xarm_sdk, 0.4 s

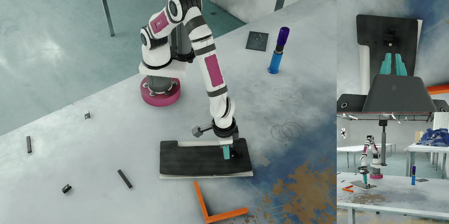R 292 299 48, -4 14 -99, 98 20 -1, 7. Camera 812 264 857, -63 -18 -76, -21 97 -6
arm.set_servo_cartesian([291.6, 299.0, 48.0, -179.6, -8.2, 101.8])
arm.set_gripper_position(78)

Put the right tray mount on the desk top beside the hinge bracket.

arm.set_servo_cartesian([348.0, 260.4, 60.8, -177.9, -9.9, 95.7])
arm.set_gripper_position(180)
